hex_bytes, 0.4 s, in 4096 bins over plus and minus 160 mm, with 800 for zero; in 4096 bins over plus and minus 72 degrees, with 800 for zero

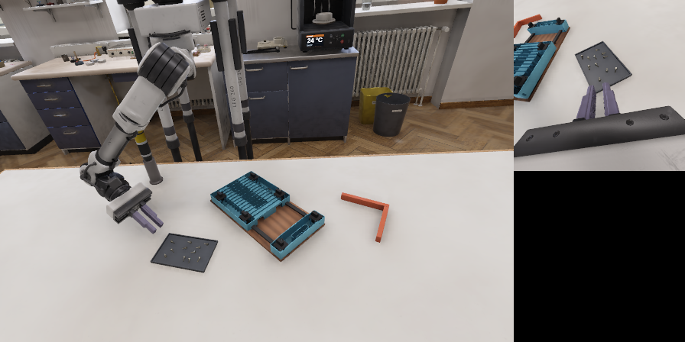R -319 529 514, 71 55 -44, -53 0 -85, 14. Base. Camera 573, -5 58 81, 100 8 0

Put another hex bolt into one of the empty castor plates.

8227FF84A800800800DF1800800800
